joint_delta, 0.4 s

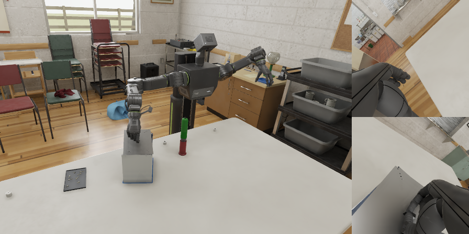R joints 110 91 -104 73 83 -60 12, 448 -667 175, -1 5 -100, 88 -48 -4, 0, tips 14 31 91, 16 45 91, 5 38 53, -8 36 47, -18 35 42. L joints 146 61 -111 121 95 -81 59, 441 220 360, 0 0 -100, -100 0 0, 81, tips 13 10 103, 18 -89 104, 3 -90 105, -11 -90 102, -24 -88 86. Torso joints 629. Base. Camera 1340 -1056 791, -74 50 -44, 54 84 5

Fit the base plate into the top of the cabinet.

R493488497483511487493500t503515490i503486490m500499501r500499501l500500500 L500500500500500500500500
